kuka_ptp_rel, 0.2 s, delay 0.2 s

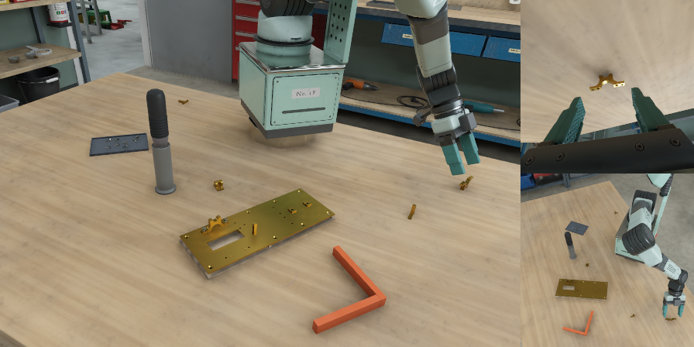R joints -95 69 46 119 45 -54 -56, -321 374 62, -23 53 -82, -92 -39 0, 70. Camera 400 960 506, -28 -80 -53, -95 31 4

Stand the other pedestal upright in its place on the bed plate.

PTP_REL {A1 -0.23, A2 0.78, A3 -0.39, A4 -0.40, A5 -0.70, A6 -0.16, A7 0.32}
